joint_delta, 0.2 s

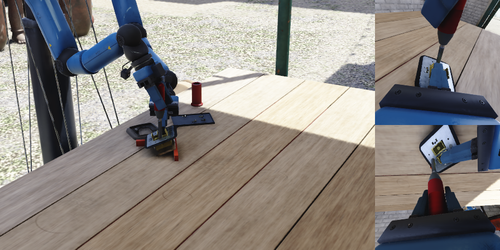R joints 7 22 98 7 -91 -15, 646 -259 178, 49 6 -87, -16 99 -3, 38. L joints -31 28 51 64 -30 107, 612 -228 80, 45 -81 -38, -87 -49 0, 0. Torso joints 660. Base. Camera 1513 -1474 740, -50 77 -39, 84 53 -2

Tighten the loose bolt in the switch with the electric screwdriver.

R503506494512495504490 L499513465502502489500 T499 B500500500
